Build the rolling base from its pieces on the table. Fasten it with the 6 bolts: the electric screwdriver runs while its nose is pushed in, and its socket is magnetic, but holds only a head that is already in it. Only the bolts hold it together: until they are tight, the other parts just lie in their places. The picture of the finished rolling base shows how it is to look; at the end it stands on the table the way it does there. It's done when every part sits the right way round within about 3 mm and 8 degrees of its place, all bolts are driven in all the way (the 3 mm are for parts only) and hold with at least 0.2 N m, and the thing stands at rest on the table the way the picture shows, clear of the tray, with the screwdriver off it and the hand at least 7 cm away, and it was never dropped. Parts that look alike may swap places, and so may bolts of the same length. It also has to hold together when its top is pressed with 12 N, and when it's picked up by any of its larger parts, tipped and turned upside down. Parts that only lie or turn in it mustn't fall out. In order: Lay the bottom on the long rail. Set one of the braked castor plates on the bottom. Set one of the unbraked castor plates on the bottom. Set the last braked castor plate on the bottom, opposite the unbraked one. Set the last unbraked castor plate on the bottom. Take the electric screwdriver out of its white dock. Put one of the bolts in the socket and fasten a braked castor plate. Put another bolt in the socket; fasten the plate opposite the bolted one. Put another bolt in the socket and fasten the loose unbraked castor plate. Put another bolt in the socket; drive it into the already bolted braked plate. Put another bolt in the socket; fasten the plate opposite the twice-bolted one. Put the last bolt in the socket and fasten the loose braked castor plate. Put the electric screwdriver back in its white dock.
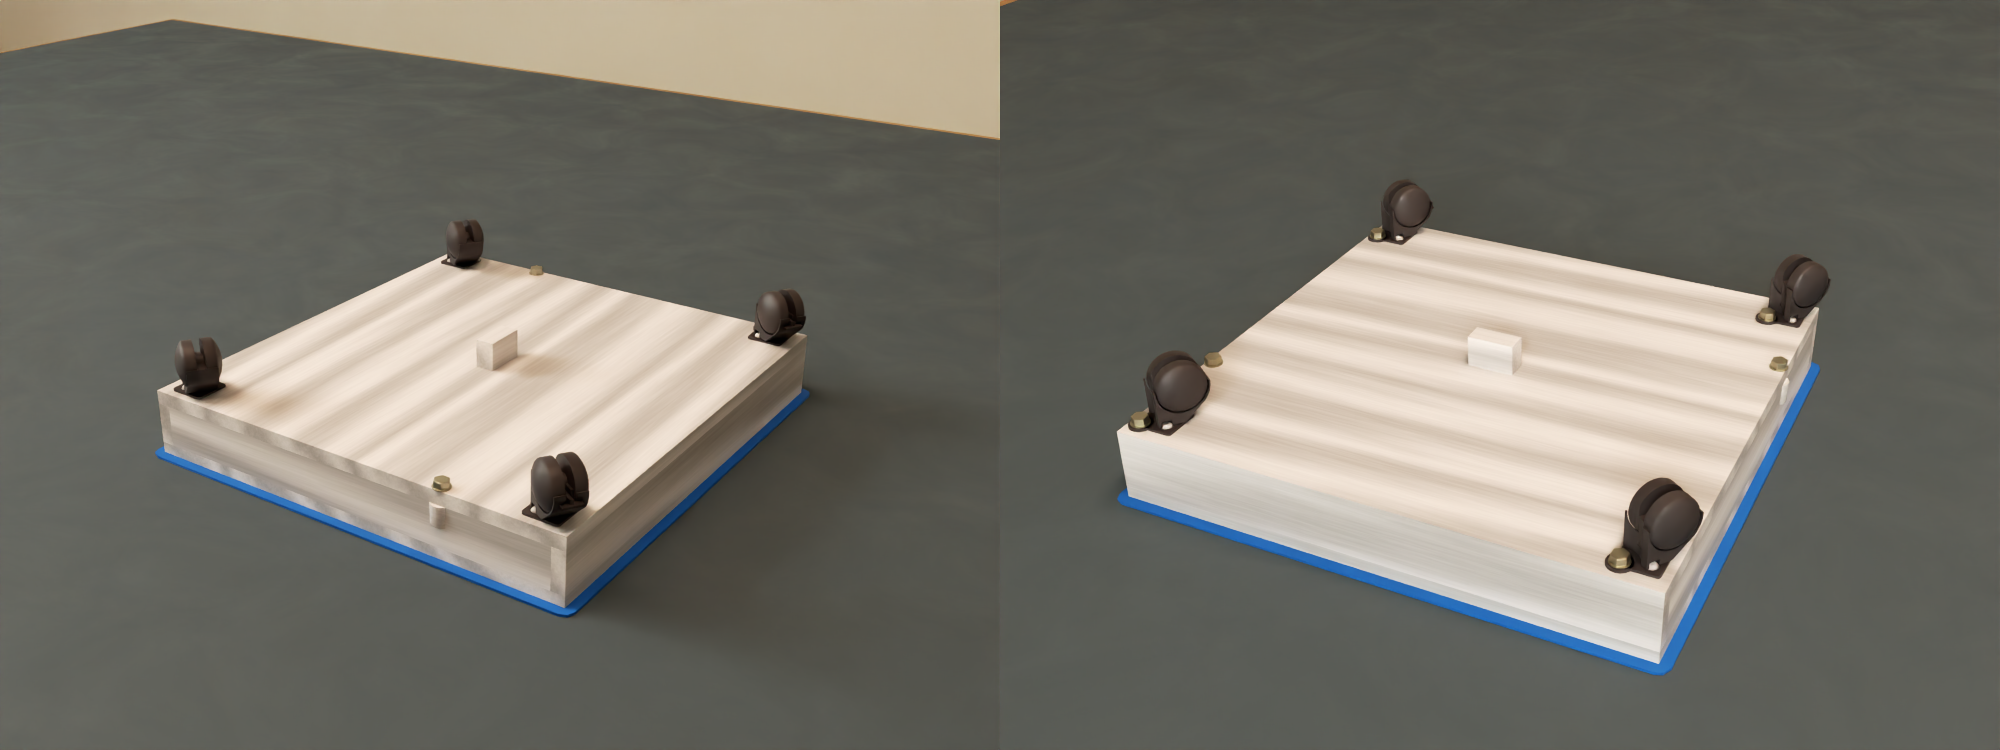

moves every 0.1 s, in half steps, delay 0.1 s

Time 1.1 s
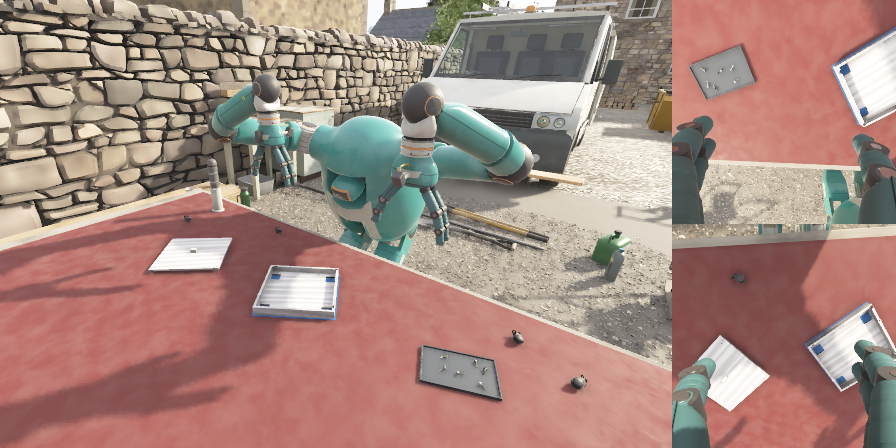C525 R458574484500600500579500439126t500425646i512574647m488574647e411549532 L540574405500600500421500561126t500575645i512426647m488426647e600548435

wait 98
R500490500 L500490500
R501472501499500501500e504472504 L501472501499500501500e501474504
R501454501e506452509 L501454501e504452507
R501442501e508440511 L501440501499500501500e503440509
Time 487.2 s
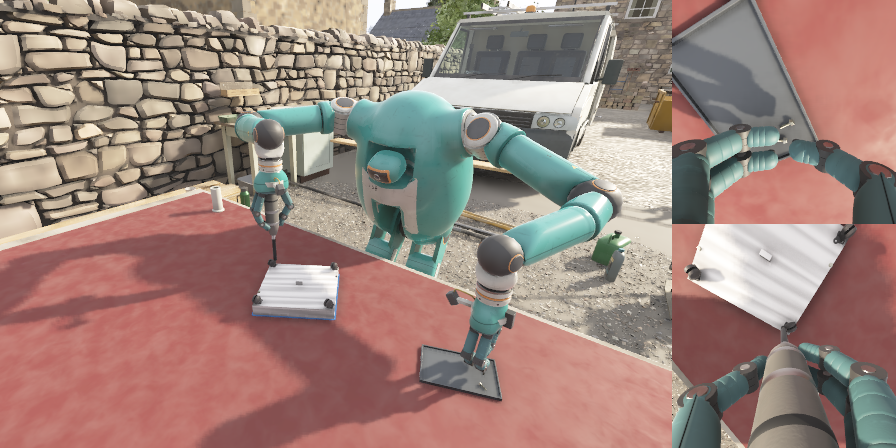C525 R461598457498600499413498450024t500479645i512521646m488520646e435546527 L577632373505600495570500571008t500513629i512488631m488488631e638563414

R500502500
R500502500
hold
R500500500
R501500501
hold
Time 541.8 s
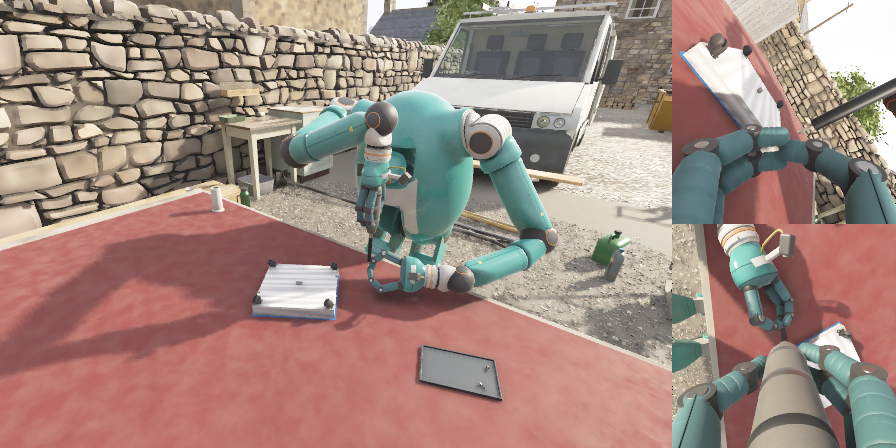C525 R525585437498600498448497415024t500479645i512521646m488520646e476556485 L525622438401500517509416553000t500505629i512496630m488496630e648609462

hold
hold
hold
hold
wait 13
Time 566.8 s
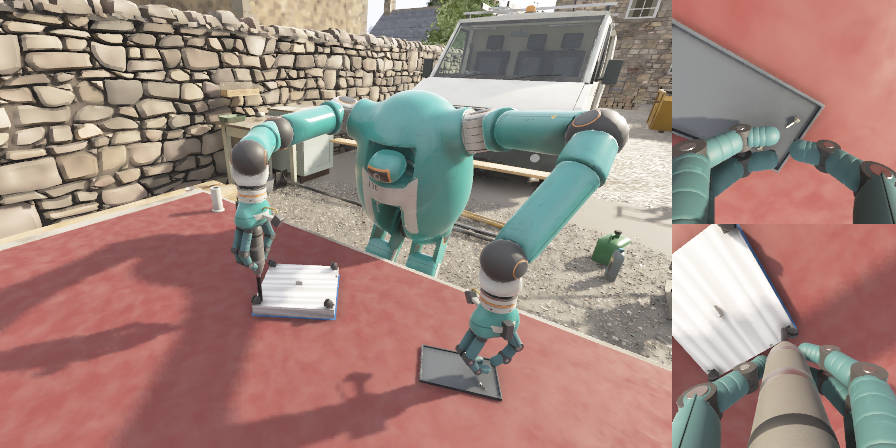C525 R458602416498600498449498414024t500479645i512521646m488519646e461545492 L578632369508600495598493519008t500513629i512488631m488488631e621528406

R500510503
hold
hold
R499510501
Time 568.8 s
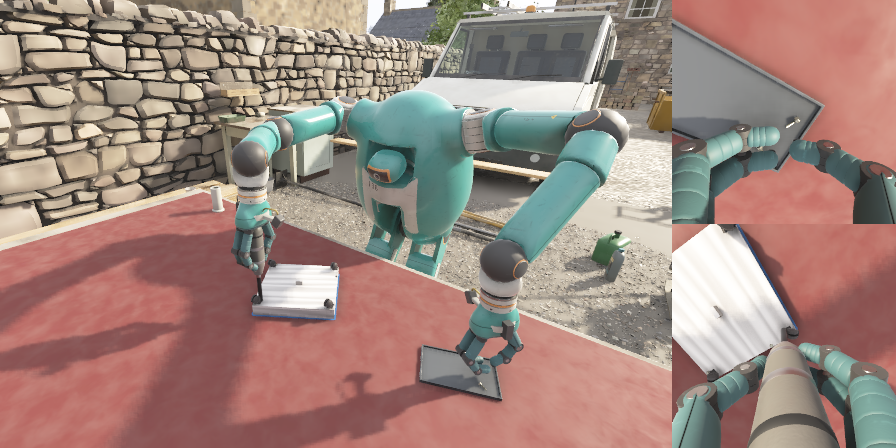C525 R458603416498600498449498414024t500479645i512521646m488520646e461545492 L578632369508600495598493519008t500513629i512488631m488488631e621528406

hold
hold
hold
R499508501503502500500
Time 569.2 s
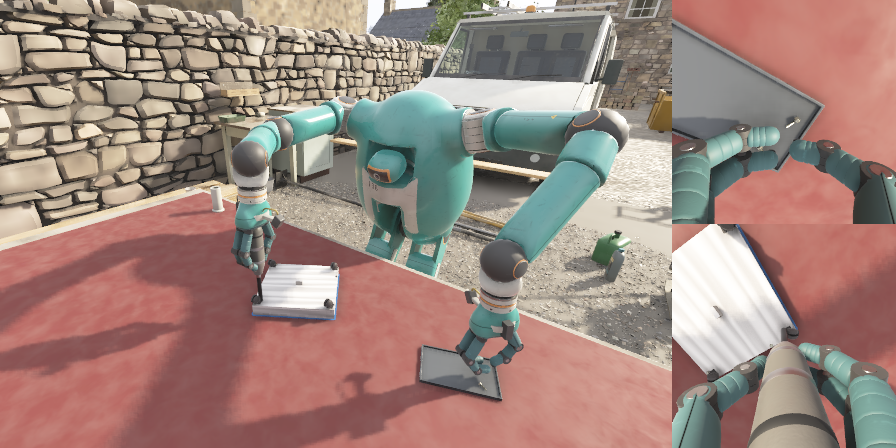C525 R458602416498600498449498414024t500479645i512521646m488519646e461545492 L578632369508600495598493519008t500513629i512488631m488488631e621528406

R499506501503508500500
R500504503501512501500
R500502503501512501500
R500500503
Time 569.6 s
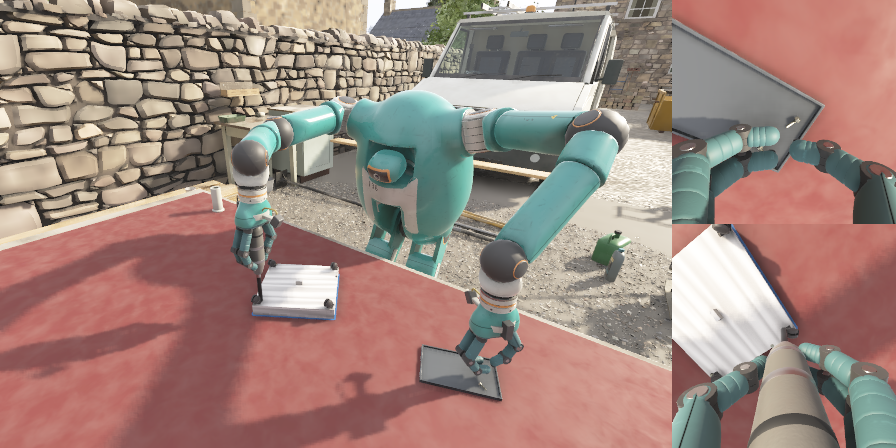C525 R458602416498600498443498418024t500479645i512521646m488520646e461545492 L578632368508600495598493519008t500513629i512488631m488488631e621528406

R499500501501500499500
R499498501501496499500
R499496501501496501500
R501494501501498501500
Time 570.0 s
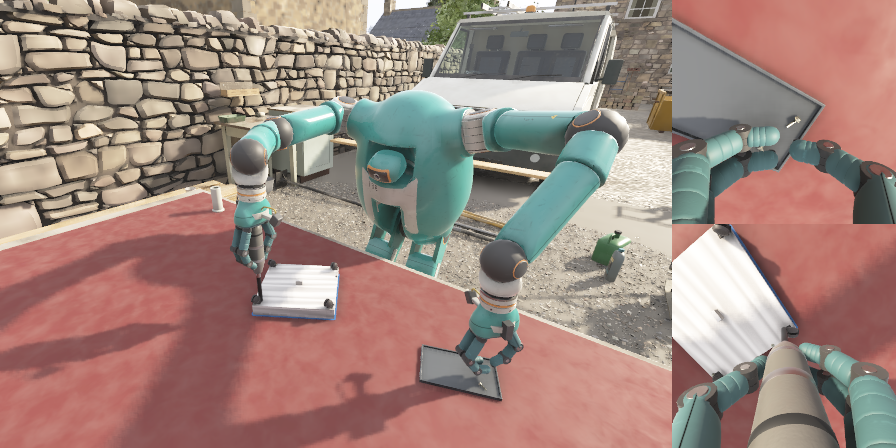C525 R458601416498600499445498417024t500479645i512521646m488520646e461545492 L578632368508600495598493519008t500513629i512488631m488488631e621528406

R500490503
R499488501
R499486501
R503492500
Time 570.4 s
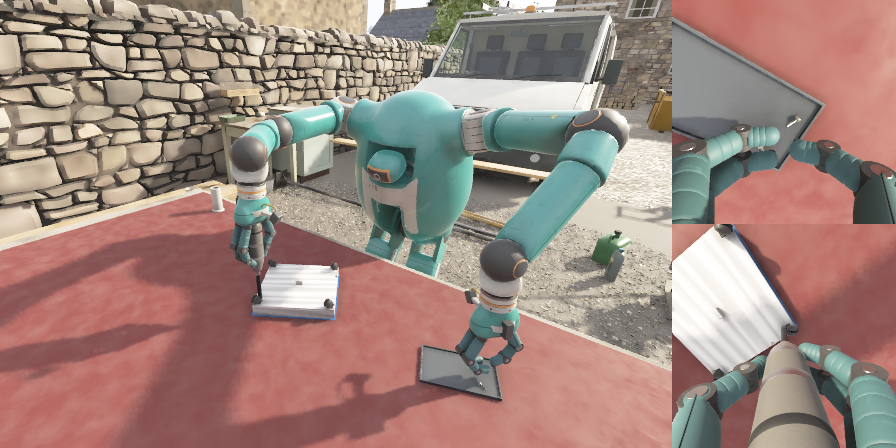C525 R458599417498600499444498417024t500479645i512521646m488520646e461544492 L578632368508600495598493519008t500513629i512488631m488488631e621528406

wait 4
R500498500
hold
hold
hold
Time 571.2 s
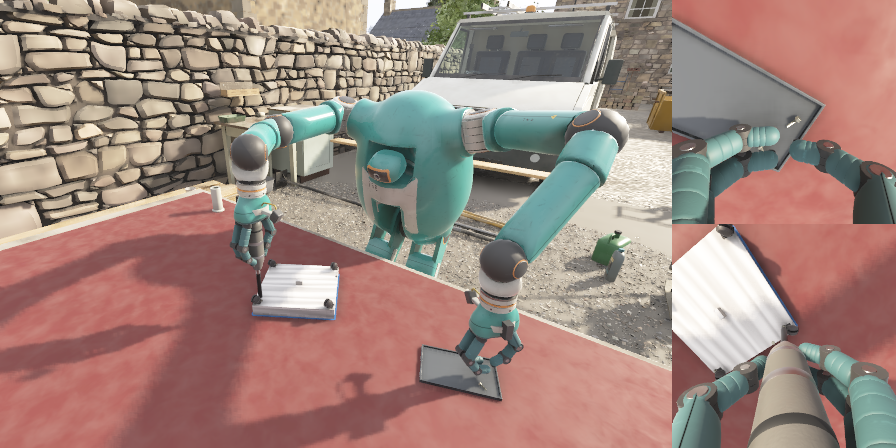C525 R458599417498600499444498417024t500479645i512521646m488520646e461544492 L578632368508600495598493519008t500513629i512488631m488488631e621528406

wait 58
L501500501500504500500t500501500i500499500m500499500
L503500503501510501500
L504500504503520503500t500503500i500496500m500497500
L506502509506534506500m500497500
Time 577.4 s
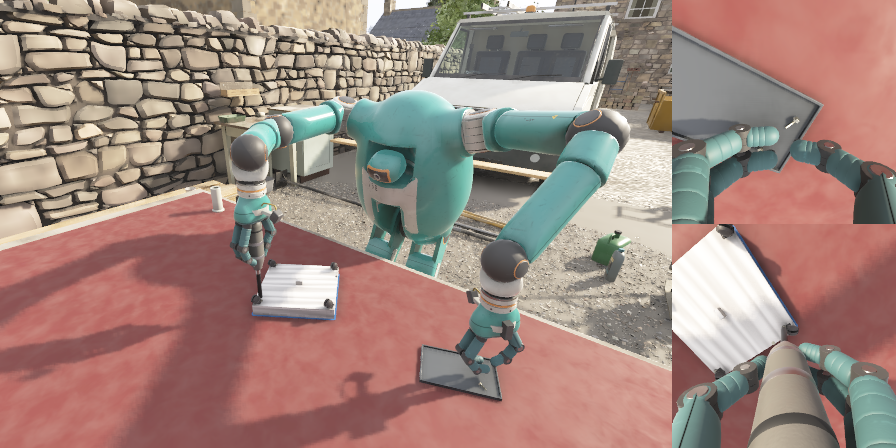C525 R458599417498600499444498417024t500479645i512521646m488520646e461544492 L579632369507600496599494511010t500514629i512487631m488487631e622528407

L507502513507544507500t500505500i500495500m500495500
L510502516507546507500
L507502513506540506500t500504500i500497500m500496500
L504502510504526504500t500502500i500498500m500498500
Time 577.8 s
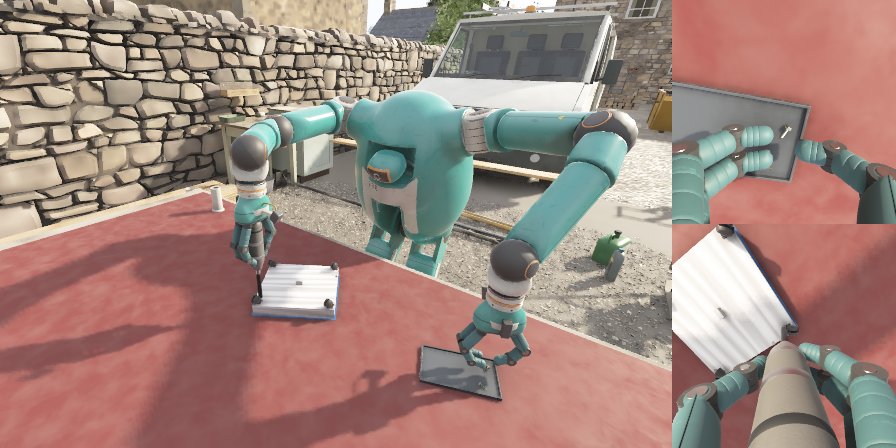C525 R458599417498600499444498417024t500479645i512521646m488520646e461544492 L580633372501600499597499477020t500519629i512482631m488482631e627528408

L503502506503514503500
hold
L500498500
hold
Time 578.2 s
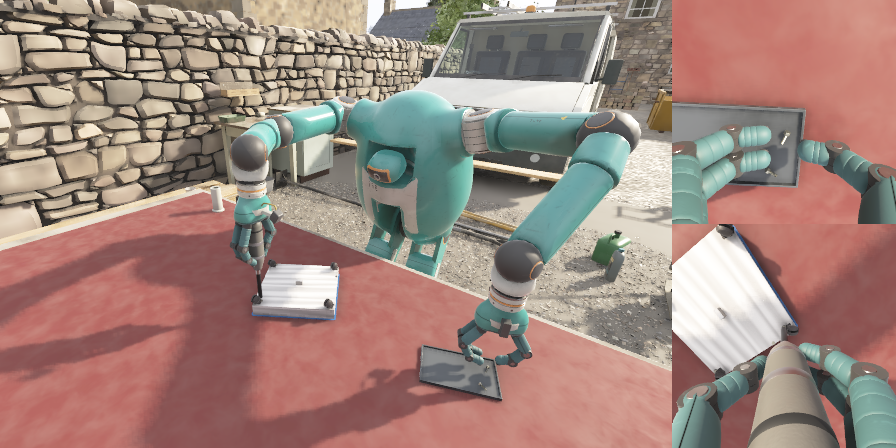C525 R458599417498600499444498417024t500479645i512521646m488520646e461544492 L580633373500600500596500473022t500520629i512481631m488481631e628529408

hold
L500502500
L500510500
L500516500
L500516500
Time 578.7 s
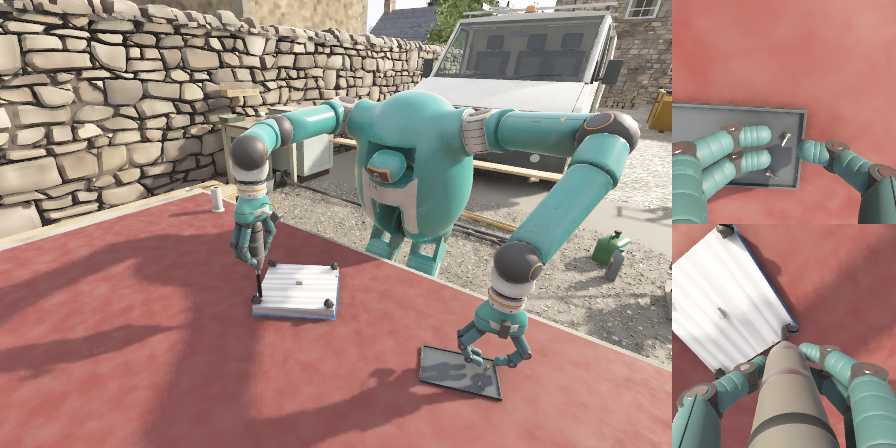C525 R458599417498600499444498417024t500479645i512521646m488520646e461544492 L580635372500600500596500473022t500520629i512481631m488481631e627530408

L500514500
L500508500
L500504500
L497502500
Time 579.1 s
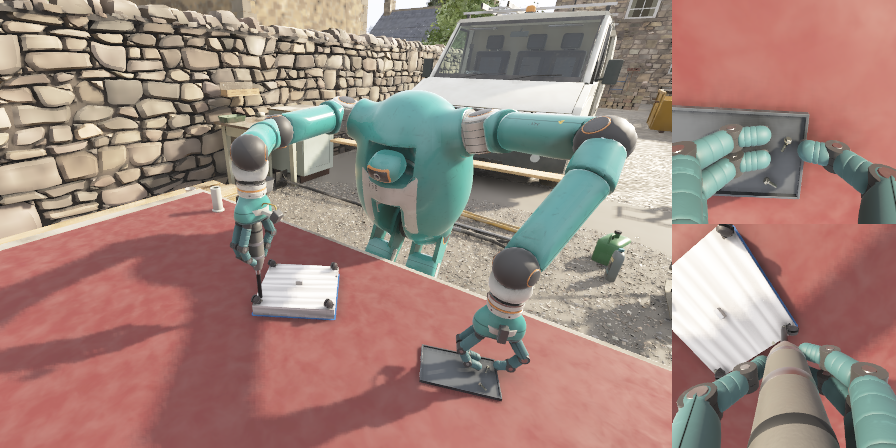C525 R458599417498600499444498417024t500479645i512521646m488520646e461544492 L580637372500600500596500473022t500520629i512481631m488481631e627531407

L494502503
L491502503
L491502503
L491502503
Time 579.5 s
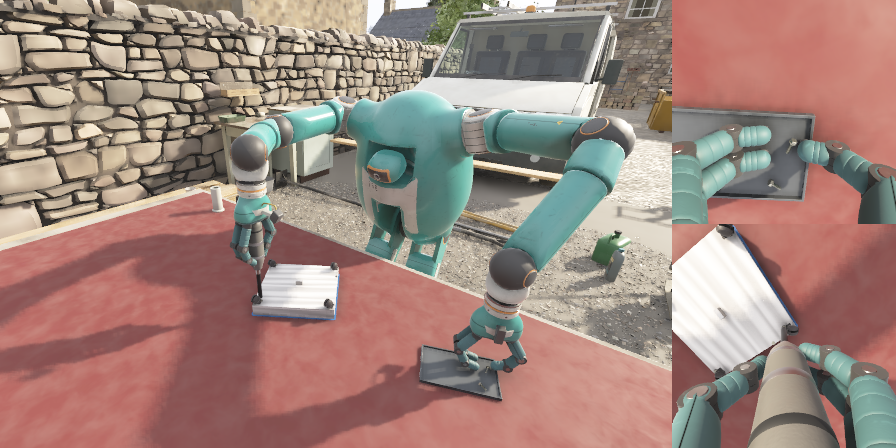C525 R458599417498600499444498417024t500479645i512521646m488520646e461544492 L579637373500600500596500473022t500520629i512481631m488481631e625531407

L491502503
L491502503
L490502501
L489502503
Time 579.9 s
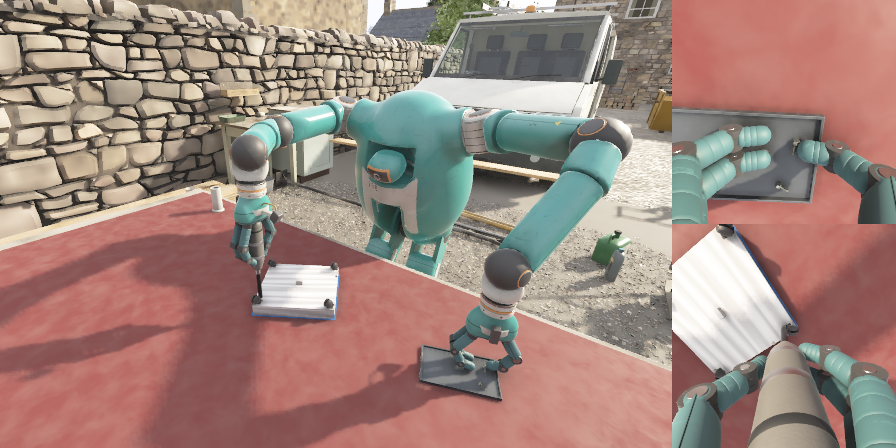C525 R458599417498600499444498417024t500479645i512521646m488520646e461544492 L576638373500600500596500473022t500520629i512481631m488481631e624532407

L491502503
hold
hold
hold
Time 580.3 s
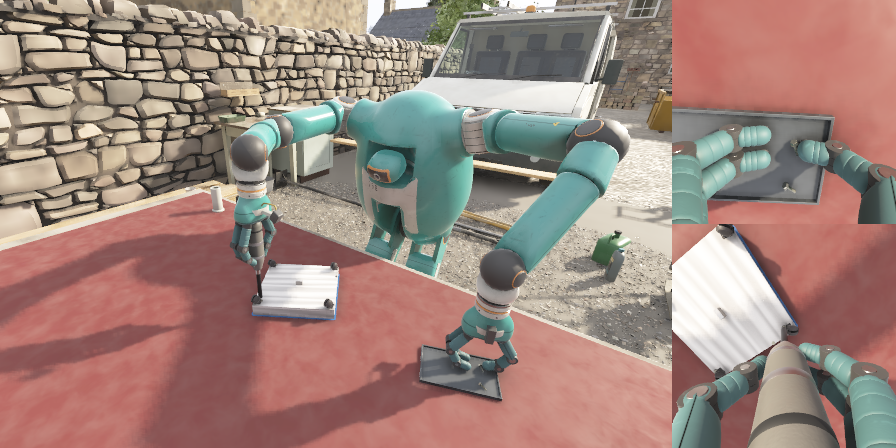C525 R458599417498600499444498417024t500479645i512521646m488520646e461544492 L575638374500600500596500473022t500520629i512481631m488481631e623532406

hold
hold
L501494501
L501486501
L504478499
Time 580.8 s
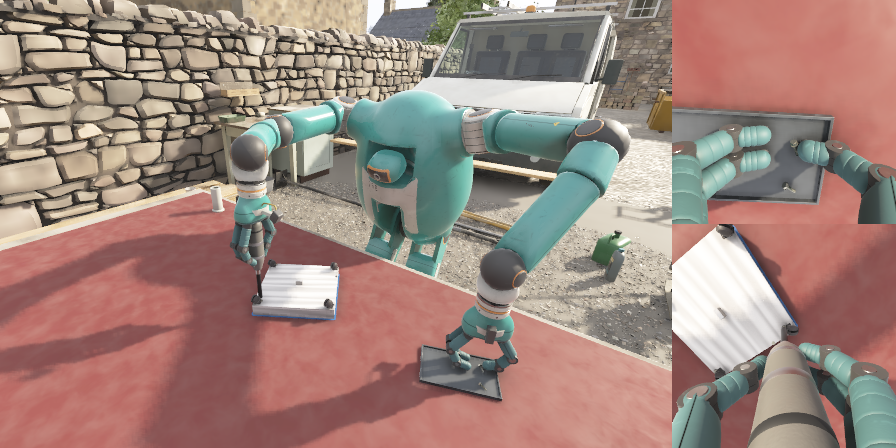C525 R458599417498600499444498417024t500479645i512521646m488520646e461544492 L576637374500600500596500473022t500520629i512481631m488481631e624531407

L509474497
L510478499
L507484499
L504490499
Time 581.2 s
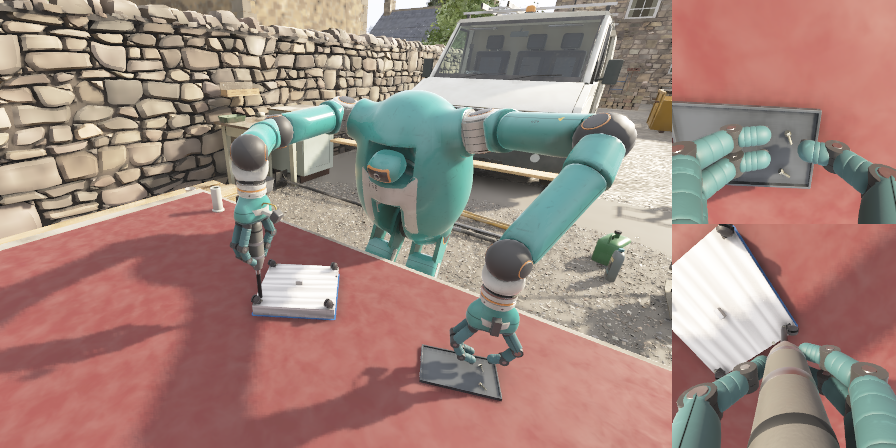C525 R458599417498600499444498417024t500479645i512521646m488520646e461544492 L577632373500600500596500473022t500520629i512481631m488481631e627529408

hold
hold
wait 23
L500500500499502499500
R508486503500496500500 L500492500499510499500
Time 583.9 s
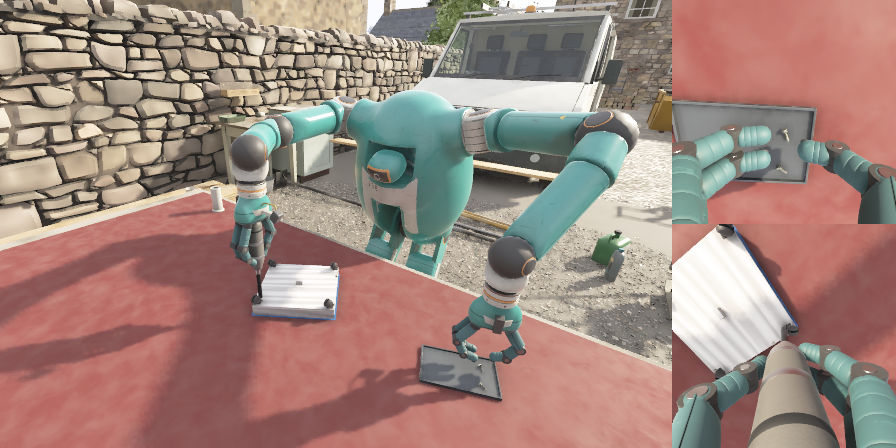C525 R458599417498600499444498417024t500479645i512521646m488520646e461544492 L577632373500600500596500473022t500520629i512481631m488481631e627528408

R520468506500490500500 L500480500500522500500
R545460512500476500500 L501480499500540500500
R573464521500460500500 L501492499500556500500t500499500i500501500m500501500
R590470527500452500500 L500500500500566500500
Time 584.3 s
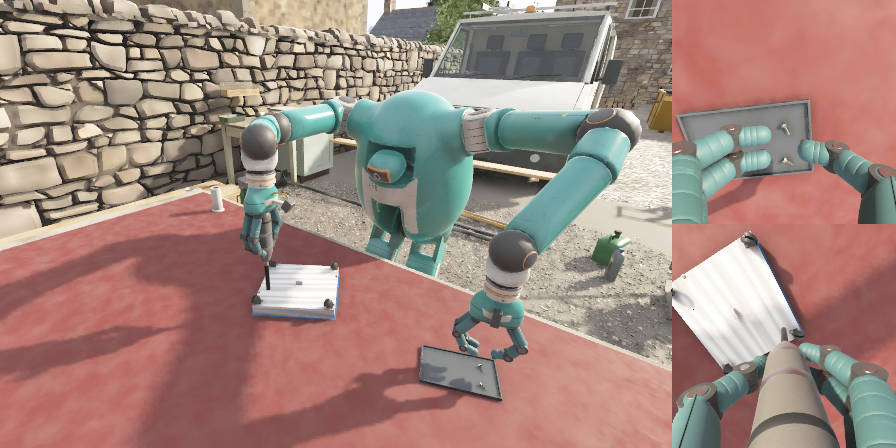C525 R468593419498600499460498408024t500479645i512521646m488520646e459542494 L577629373500600500585500447022t500520629i512481631m488481631e628528408

R593472527501450499500 L501500499500568500500
R593472527501450499500 L501500499500568500500
R596470527500450497500e506486494 L501500499500568500500t500499500e500498500
R594470529500450500500 L501500499500568500500
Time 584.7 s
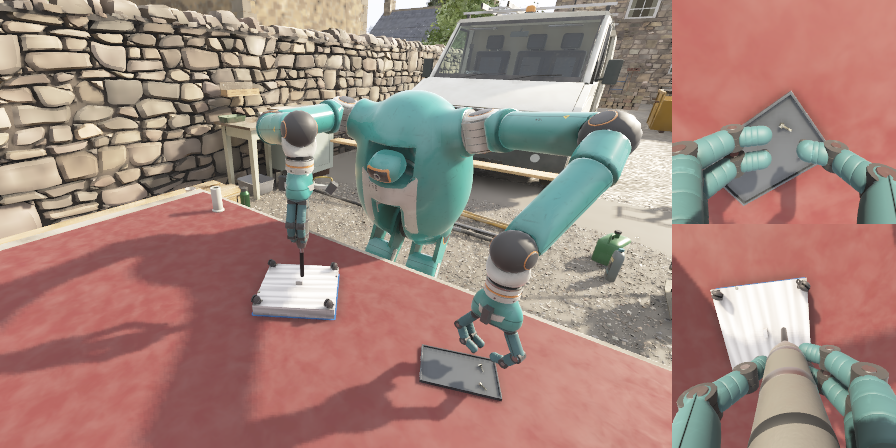C525 R491586426499600498502498400024t500479645i512521646m488520646e458540494 L578629373500600500542500409020t500519629i512482631m488482631e629528408

R593470527500450500500 L500500500500570500500
R593470527501450499500 L501500499499568501500
R594470529501450499500 L501500499499568501500i500501500m500501500
R594470529500450500500e530476479 L501500499500570500500t500499499
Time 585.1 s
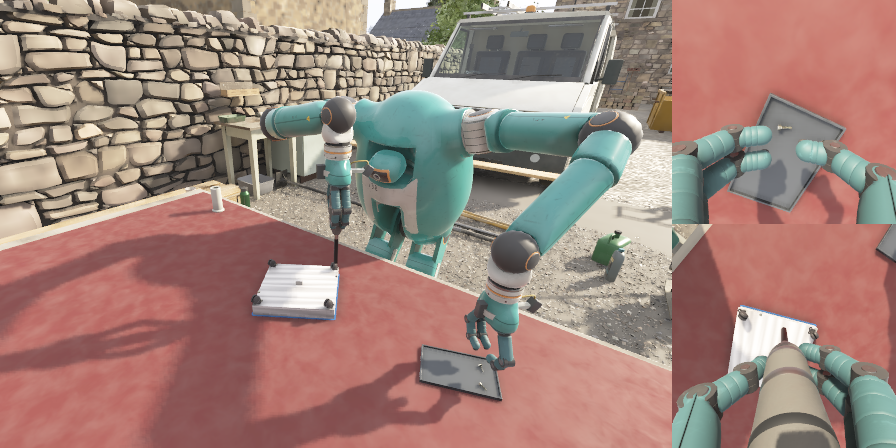C525 R509581431499600498534498406024t500479645i512521646m488520646e463538490 L578629373499600500498500400019t500519629i512482631m488482631e630529409

R590472527500450500500e531460481 L501500499499568499500t500496498i500503498m500503498
R568486521500462500500 L501500499500568500500t500494497i500505498m500505498
R538504511500480500500 L500498500500570500500t500494498i500505498m500505498
R514512503 L500500500500568500500t500502502i500499501m500499501e500498500
